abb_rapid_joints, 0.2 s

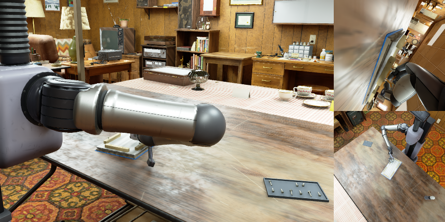R joints 80 56 70 122 -28 17 -149, 489 1 36, 88 22 -42, -21 97 6, 2, tips 14 28 90, 15 50 91, 5 36 62, -8 34 56. Torso joints 655. Base. Camera -301 -706 438, 76 59 -27, 62 -79 1
MoveAbsJ [80.0,56.1,70.1,121.8,-27.6,16.8,-149.0], vmax, fine, tool0;
g_MoveTo 2.2;
Set_thumb [14.5,28.5,90.1];
Set_index [15.1,50.4,91.4];
Set_middle [5.4,36.3,61.9];
Set_ring [-8.1,33.8,55.7];
Set_torso [655.2];
Set_base [0.0,0.0,0.0];

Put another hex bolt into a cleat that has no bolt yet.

MoveAbsJ [94.7,54.9,60.1,124.2,-12.8,15.1,-149.8], vmax, fine, tool0;
g_MoveTo 2.4;
Set_thumb [14.5,28.3,90.1];
Set_index [14.9,50.4,91.3];
Set_middle [5.4,36.3,62.0];
Set_ring [-8.1,33.8,55.8];
Set_base [0.0,0.2,0.0];
